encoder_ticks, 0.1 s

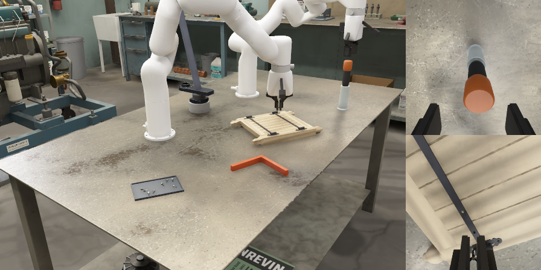R joints 30 19 19 120 -2 40 106, 388 60 85, -4 7 -100, -83 -56 -1, 6. L joints 106 -59 -75 100 -56 97 -149, 556 384 271, 0 0 -100, -2 -100 0, 62. Camera 1088 -1303 596, -58 71 -39, 78 62 -3
2392,2260,2262,3416,2023,2508,3253,6,3250,1382,1195,3190,1411,3152,358,62

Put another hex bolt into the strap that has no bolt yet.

2382,2263,2265,3425,2036,2496,3235,5,3250,1382,1195,3190,1411,3152,358,62
